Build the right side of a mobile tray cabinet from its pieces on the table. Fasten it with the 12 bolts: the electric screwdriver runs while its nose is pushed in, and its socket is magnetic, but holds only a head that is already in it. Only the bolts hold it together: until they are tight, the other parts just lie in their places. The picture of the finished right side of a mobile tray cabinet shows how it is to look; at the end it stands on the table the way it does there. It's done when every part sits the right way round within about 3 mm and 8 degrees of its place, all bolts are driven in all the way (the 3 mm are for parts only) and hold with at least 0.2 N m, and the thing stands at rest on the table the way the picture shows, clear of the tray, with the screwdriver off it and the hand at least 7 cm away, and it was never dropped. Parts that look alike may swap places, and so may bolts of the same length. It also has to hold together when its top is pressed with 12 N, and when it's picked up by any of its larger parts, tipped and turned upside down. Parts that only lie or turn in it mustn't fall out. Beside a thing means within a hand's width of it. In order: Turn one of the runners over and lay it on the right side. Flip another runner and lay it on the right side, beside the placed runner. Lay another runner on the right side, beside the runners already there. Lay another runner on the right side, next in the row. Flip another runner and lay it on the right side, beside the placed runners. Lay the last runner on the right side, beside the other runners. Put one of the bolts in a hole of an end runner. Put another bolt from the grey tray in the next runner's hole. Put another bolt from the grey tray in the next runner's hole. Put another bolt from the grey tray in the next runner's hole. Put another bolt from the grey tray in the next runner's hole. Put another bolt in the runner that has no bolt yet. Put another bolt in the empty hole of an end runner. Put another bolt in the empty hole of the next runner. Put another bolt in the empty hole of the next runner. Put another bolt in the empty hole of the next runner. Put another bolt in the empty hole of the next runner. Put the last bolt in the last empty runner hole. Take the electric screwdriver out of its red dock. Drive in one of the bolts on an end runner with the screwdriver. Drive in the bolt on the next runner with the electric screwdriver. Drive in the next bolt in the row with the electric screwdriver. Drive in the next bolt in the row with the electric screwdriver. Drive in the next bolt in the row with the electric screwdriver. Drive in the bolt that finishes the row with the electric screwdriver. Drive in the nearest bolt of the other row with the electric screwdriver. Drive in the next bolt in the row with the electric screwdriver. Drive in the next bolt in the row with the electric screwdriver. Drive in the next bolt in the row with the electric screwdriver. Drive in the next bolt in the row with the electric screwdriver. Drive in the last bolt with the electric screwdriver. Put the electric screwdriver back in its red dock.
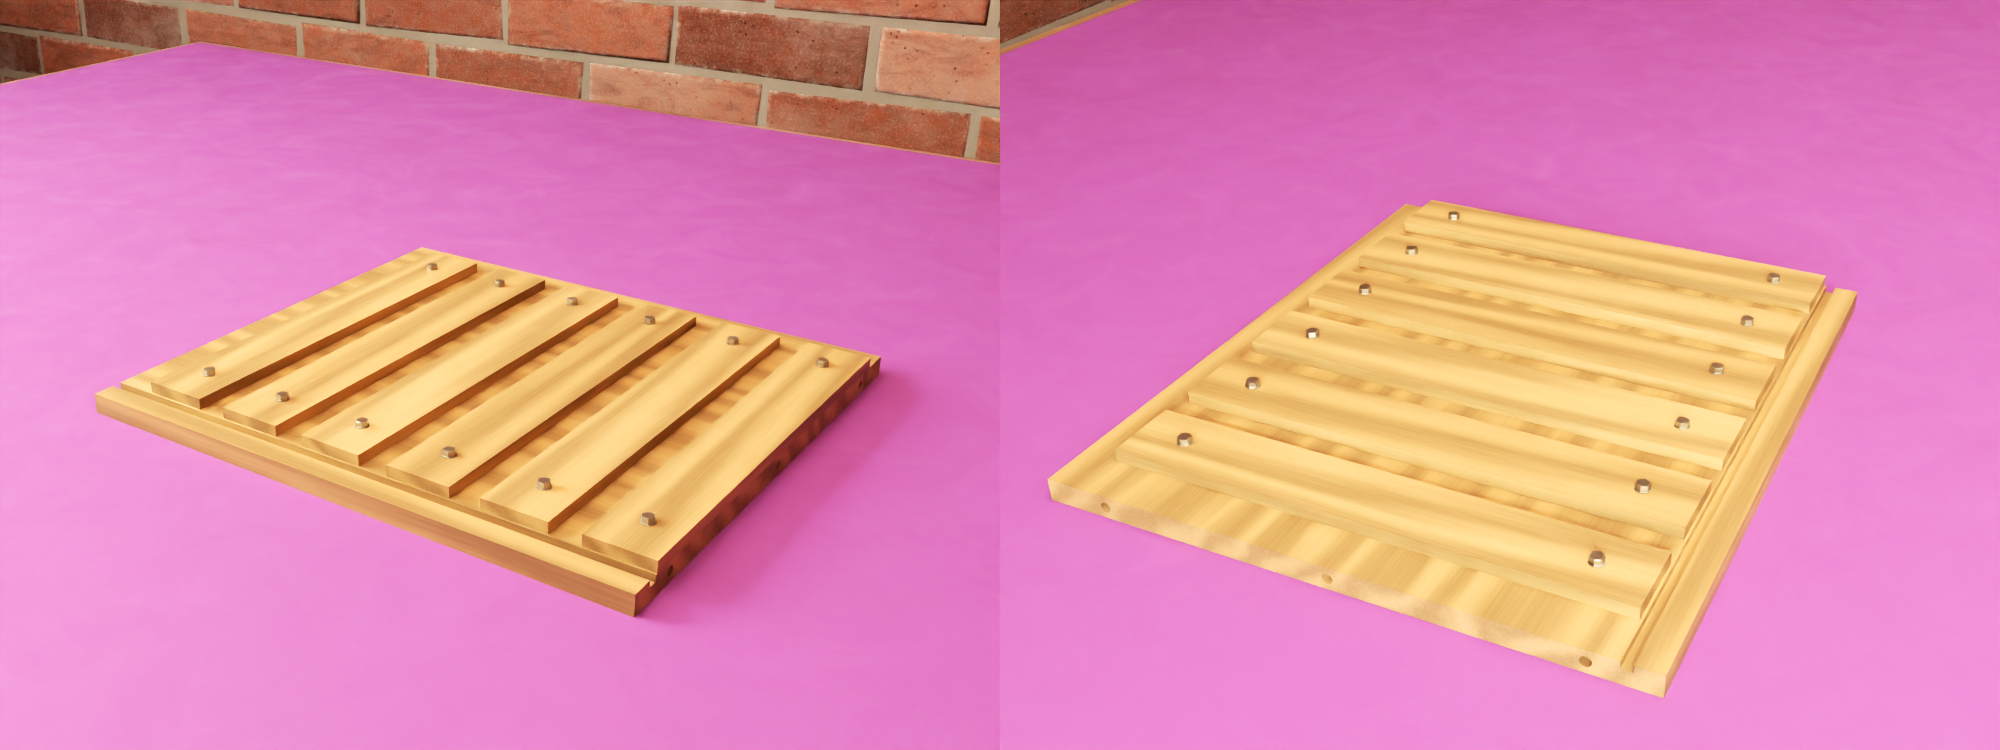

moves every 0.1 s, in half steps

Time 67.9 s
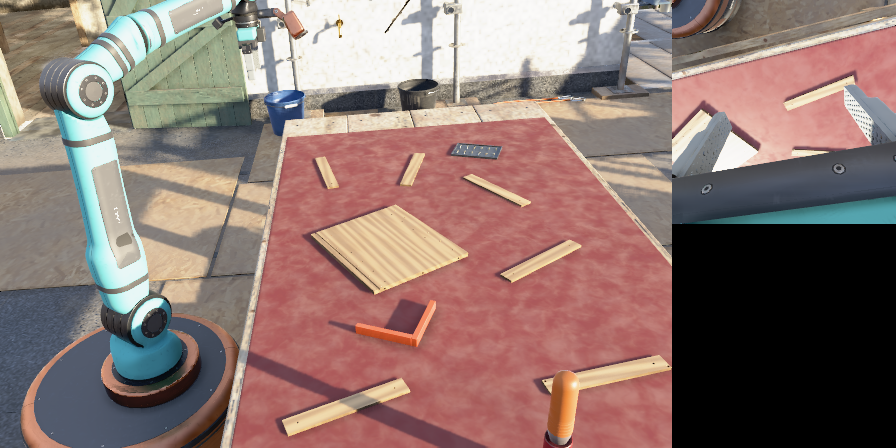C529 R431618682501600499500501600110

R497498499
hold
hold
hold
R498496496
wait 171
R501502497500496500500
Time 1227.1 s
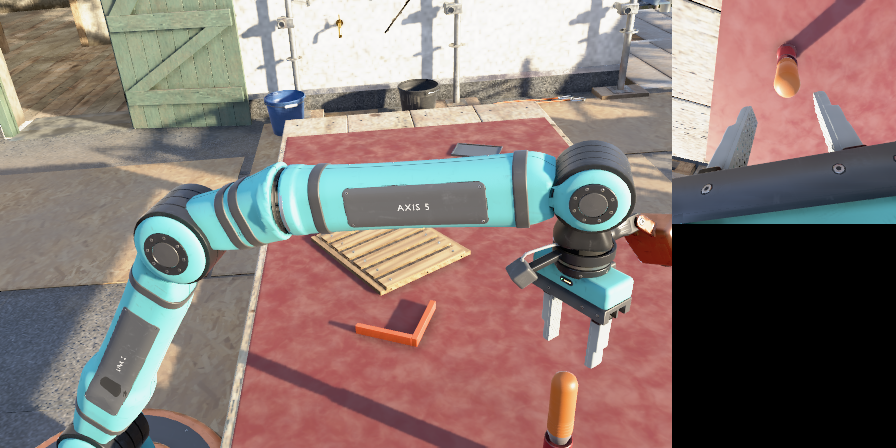C529 R563639404500600499448501586056

hold
hold
hold
hold
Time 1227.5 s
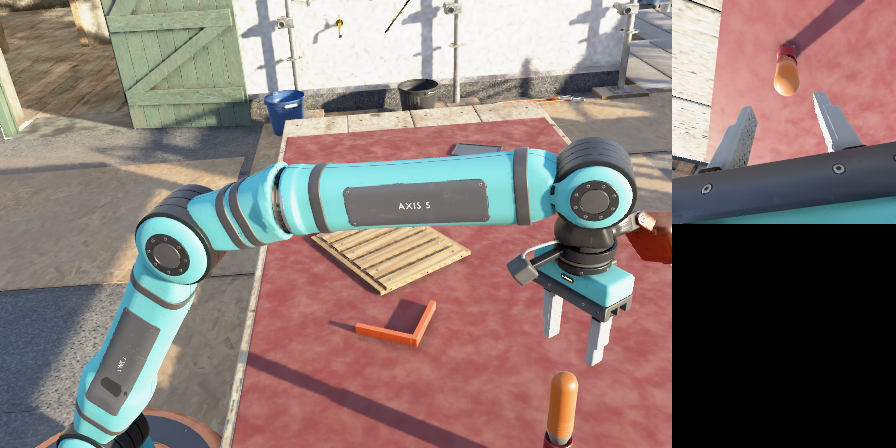C529 R563638404500600499448501586056

hold
hold
hold
hold
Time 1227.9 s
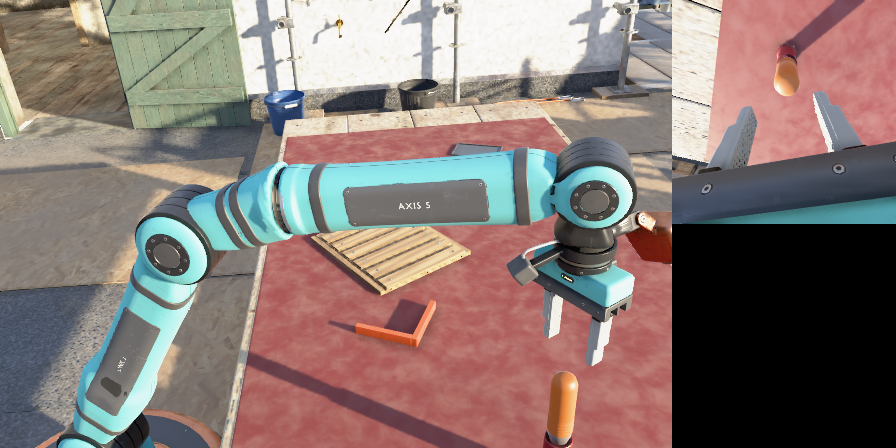C529 R563638404500600499448501586056

done
